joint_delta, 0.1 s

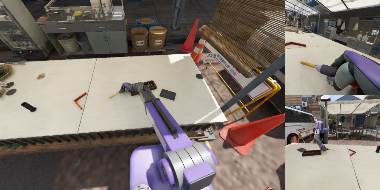R joints -13 68 150 67 -40 -55, 700 299 815, -4 54 -84, 84 47 26, 15, tips 13 30 122, 22 64 123, 4 57 121, -12 57 119, -27 58 108. Torso joints 683. Base. Head -5 54. Camera 30 166 1653, 58 -5 -81, -9 -100 0

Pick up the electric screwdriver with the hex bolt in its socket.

R511557497385457545485t505515495i499491498m500501500r500500500l500500500 B500500500
